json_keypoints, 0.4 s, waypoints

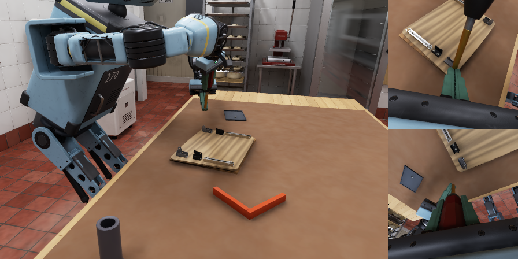R 479 -8 210, -14 40 -91, -46 -84 -30, 30. L 459 52 101, 23 -66 -72, -94 -33 0, 1. Base. Camera 662 -1072 426, -20 92 -35, 98 22 2
{"right": {"points": [495.7, -56.2, 319.3, 491.1, 12.7, 218.0, 467.9, -29.6, 202.9]}, "left": {"points": [431.1, 131.1, 187.4, 449.3, 48.7, 101.5, 468.7, 55.5, 101.5]}, "base": [0.0, 0.0, 0.000]}

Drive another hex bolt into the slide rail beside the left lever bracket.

{"right": {"points": [495.5, -56.3, 320.2, 483.6, -0.3, 214.2, 474.3, -17.2, 208.2]}, "left": {"points": [431.1, 131.1, 186.4, 442.7, 46.4, 100.4, 475.3, 57.8, 100.5]}, "base": [0.0, -0.1, 0.000]}
